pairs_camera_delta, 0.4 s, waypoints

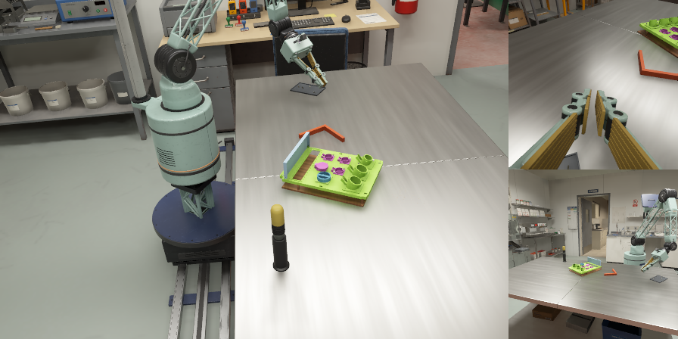R 302 -395 2013, 53 82 -22, -82 43 -38, 10. Base. Camera 1708, -9 -82 -57

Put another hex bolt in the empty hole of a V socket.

position x=-24 y=-18 z=+103 rotation rx=-9.1 ry=-8.5 rz=-3.0 | base forward=+0 left=+0 turn_left=+0.0
